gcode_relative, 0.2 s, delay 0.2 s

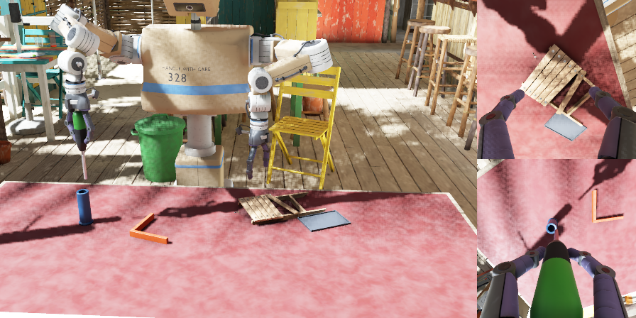R 471 -314 296, 0 0 -100, 50 87 0, 28, tips 0 -23 146, 0 22 146. L 344 234 152, 0 0 -100, -89 45 0, 100, tips 0 58 146, 0 -58 147. Base. Camera 1939 227 828, -93 -4 -37, -4 100 0

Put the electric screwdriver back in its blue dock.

T1 G91 G1 X0.0 Y2.9 Z0.8 A-0.1 B0.0 C0.0 S13.0
T2 G91 G1 X0.0 Y2.5 Z-0.6 A-0.1 B0.0 C0.0 S99.8
